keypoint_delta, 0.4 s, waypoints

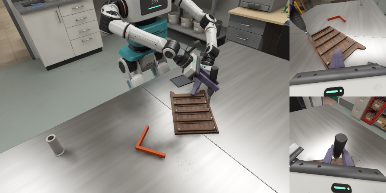R 273 529 683, 74 64 -19, -25 0 -97, 31. L 210 666 807, -49 57 -66, -80 0 60, 0. Base. Camera 703, -5 64 77, 100 8 0

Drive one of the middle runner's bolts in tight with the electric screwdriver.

R500500499493500470508500530 L500509501501504504501504504 B500500500
